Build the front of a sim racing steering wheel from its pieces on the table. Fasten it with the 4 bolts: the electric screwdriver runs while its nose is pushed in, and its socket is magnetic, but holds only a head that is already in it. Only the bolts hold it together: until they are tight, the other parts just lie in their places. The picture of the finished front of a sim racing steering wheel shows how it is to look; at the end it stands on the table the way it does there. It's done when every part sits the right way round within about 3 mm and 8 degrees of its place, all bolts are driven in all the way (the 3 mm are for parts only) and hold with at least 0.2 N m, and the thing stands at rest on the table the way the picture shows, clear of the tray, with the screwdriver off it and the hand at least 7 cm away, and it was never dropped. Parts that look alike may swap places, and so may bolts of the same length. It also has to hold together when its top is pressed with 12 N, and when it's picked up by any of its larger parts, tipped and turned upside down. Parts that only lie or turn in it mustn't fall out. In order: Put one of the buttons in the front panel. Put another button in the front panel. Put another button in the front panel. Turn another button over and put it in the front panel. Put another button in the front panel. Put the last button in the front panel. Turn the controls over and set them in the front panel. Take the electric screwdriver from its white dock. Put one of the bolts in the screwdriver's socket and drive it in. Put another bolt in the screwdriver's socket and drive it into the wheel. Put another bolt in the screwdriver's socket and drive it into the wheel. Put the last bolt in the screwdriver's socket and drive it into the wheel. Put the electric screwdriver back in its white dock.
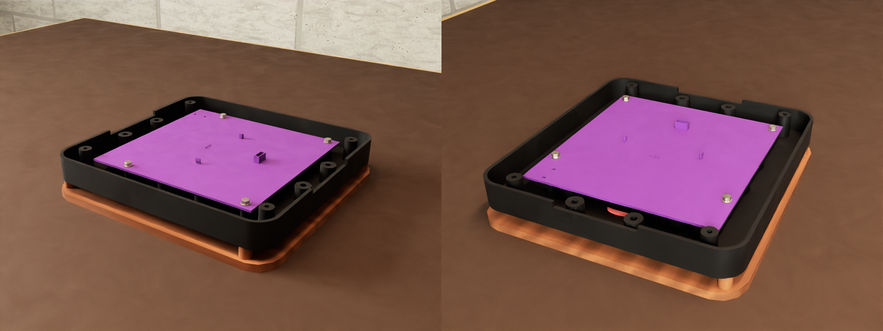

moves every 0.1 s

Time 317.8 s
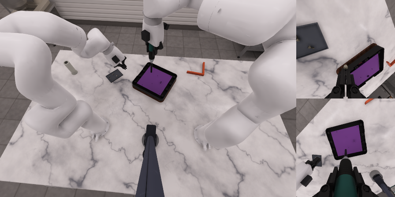C564 R502619379500600499571499430034e572559299 L456672396546589496581461544003e418558312

L513500495508516493500
L513499496508516493500
L513499496509515493500
L513500496509515493500
L513500495509515493500
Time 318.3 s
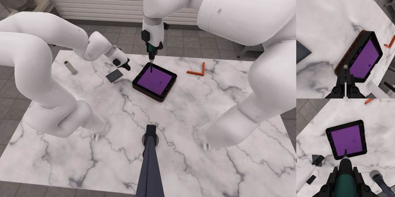C564 R502619379500600499571499430034e572559299 L463672394555583495583446513003e418558312

L511500496509514493500
L513500495510514493500
L512500496510514493500e500500502
L513499496511514493500
L512500496511514493500
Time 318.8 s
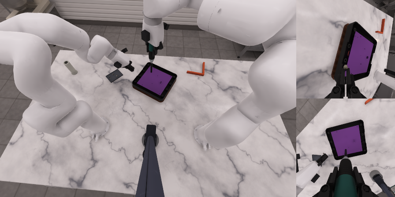C564 R502619379500600499571499430034e572559299 L470671392564577495575437481003e418559314

L512501496511513493500
L513500496511513493500
L513499496512513493500
L512499496512512493500
L513499495512512493500
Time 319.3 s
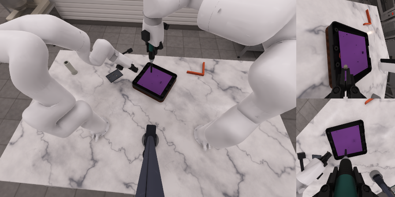C564 R502619379500600499571500430034e572559299 L476671390572569495558436450003e414559316

L513499495513512493500
L512500495513512493500
L512500495513512493500
L512500496513511493500e491504508
L513499496513510493500
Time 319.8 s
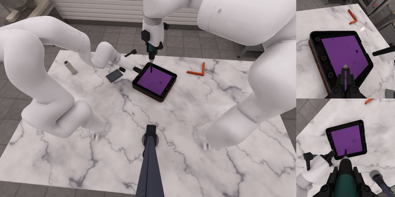C564 R502619379500600499571500430034e572559299 L483671387579561494537445425003e410561320

L513499496513510493500
L512499496514510493500
L512500497514510493500
L513500496514510493500e488507511
L513500496515509493500
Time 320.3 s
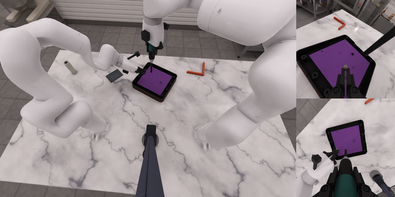C564 R502619379500600499571500430034e572559299 L490671385585552493515463408003e403564325

L512500495515509493500
L512500495515509493500
L513499496515508493500e488510512
L513499496515508493500
L511499497513507493500
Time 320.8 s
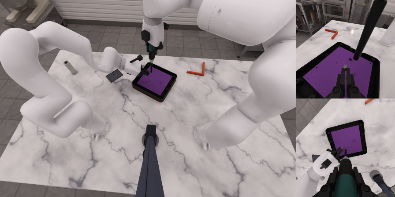C564 R502619379500600499571500430034e572559299 L496671383590543493497489401003e396570331

L508499498511505495500
L506499498508503496500
L504499498505502498500
hold
L500500500
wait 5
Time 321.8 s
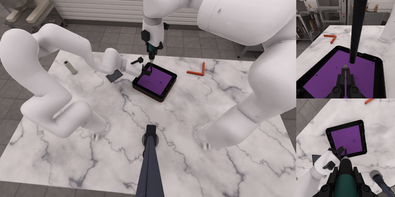C564 R502619379500600499571499430034e572559299 L499671382592540493493499400003e393573334

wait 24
R499500501
R499501504
R499503507
R499503509
R499504507
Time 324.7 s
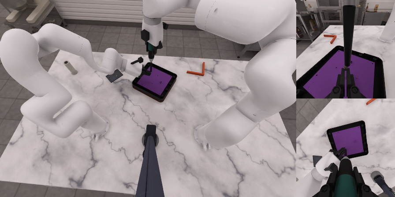C564 R502621382500600499571499430034e571560300 L499671382592540493493499400003e393573334

R499504503 L500499500
R500502501501500501500
hold
hold
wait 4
R499500500
